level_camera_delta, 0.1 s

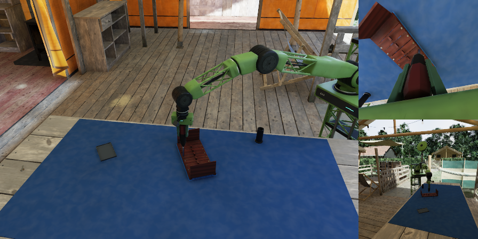R -9 926 1218, -1 100 -3, -98 0 18, 34. Base. Camera 1097, -2 56 83, 100 3 0

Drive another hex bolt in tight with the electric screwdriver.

R500505500500500500467 B500500500
